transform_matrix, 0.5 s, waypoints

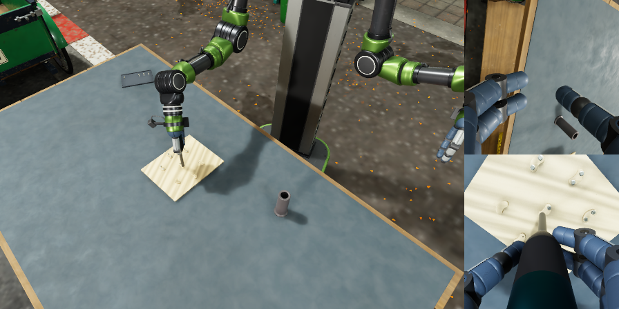R 621 -239 127, 1 1 -100, -87 -50 -1, 22, tips 0 -21 145, 12 18 146, -12 17 146. L 400 542 257, 54 -8 -84, 82 -15 55, 26, tips 0 22 146, 12 -21 147, -12 -21 147. Base. Camera 1194 251 992, -56 -28 -78, -44 90 0
right matrix: 0.502 -0.865 0.010 0.621 -0.865 -0.502 0.007 -0.239 -0.001 -0.013 -1.000 0.127; gripper: 0.022; thumb: 0.000 -0.021 0.145; index: 0.012 0.018 0.146; middle: -0.012 0.017 0.146
left matrix: 0.174 0.822 0.543 0.400 0.985 -0.154 -0.081 0.542 0.017 0.549 -0.836 0.257; gripper: 0.026; thumb: 0.000 0.022 0.146; index: 0.012 -0.021 0.147; middle: -0.012 -0.021 0.147
base: 0.000 0.000 0.000

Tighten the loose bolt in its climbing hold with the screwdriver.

right matrix: 0.501 -0.865 0.008 0.620 -0.865 -0.501 0.006 -0.239 -0.001 -0.010 -1.000 0.121; gripper: 0.007; thumb: 0.000 0.000 0.135; index: 0.012 0.001 0.139; middle: -0.012 0.001 0.140
left matrix: 0.173 0.822 0.542 0.400 0.985 -0.154 -0.081 0.542 0.017 0.548 -0.836 0.257; index: 0.012 -0.020 0.147
